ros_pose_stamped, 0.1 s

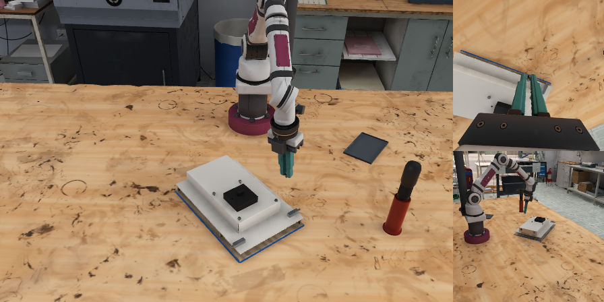R 407 84 109, -10 12 -99, 59 81 4, 8. Camera 1276 -46 815, -80 -3 -60, -4 100 0
pose: {position: {x: 0.4071, y: 0.0840, z: 0.1085}, orientation: {x: -0.309, y: -0.948, z: -0.042, w: 0.066}}
gripper: {position: 0.0083}

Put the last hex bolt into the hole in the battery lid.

pose: {position: {x: 0.4346, y: 0.0420, z: 0.1167}, orientation: {x: -0.342, y: -0.939, z: -0.017, w: 0.013}}
gripper: {position: 0.0057}
